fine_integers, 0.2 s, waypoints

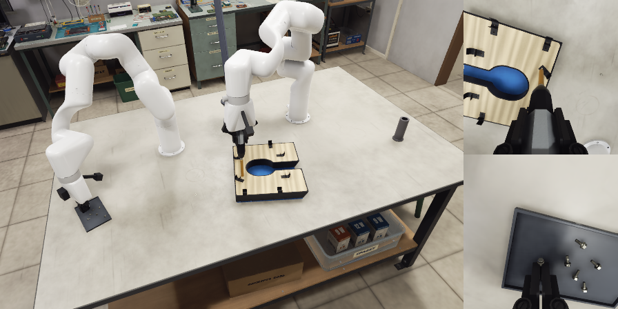R 316 -715 28, 2 -4 -100, 83 56 0, 2. L 418 -104 250, 2 0 -100, 0 -100 0, 29. Camera 1276 -384 923, -74 21 -64, 32 95 -6
31613,-71528,2831,14528,27424,-321,219,41811,-10351,25000,31405,42,241,2863

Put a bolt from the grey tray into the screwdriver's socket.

31618,-71527,2739,14543,27410,-344,0,41811,-10357,25093,31405,41,245,0
